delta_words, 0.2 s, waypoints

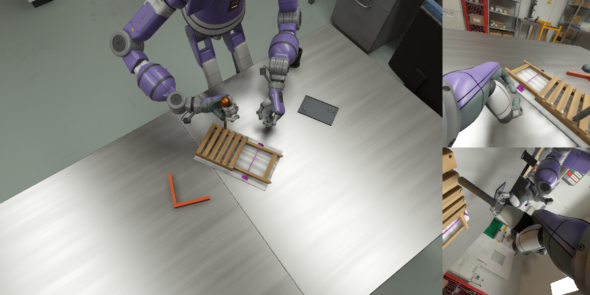R 32 925 581, 74 3 -67, 67 5 74, 0, tips 36 63 103, 20 36 70, 5 35 69, -9 32 63. L 126 1043 638, -59 71 -38, -54 0 84, 3, tips 17 -34 107, 18 -60 108, 7 -43 74, -10 -40 66. Base. Camera 1100, -3 89 45, 100 3 0

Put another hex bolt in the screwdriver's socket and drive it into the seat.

R down 4 tipaway 0t499502499i501509486m500510487r498512489 L right 0 open 1t500500499i500501500m500500500r500499500 B500500500
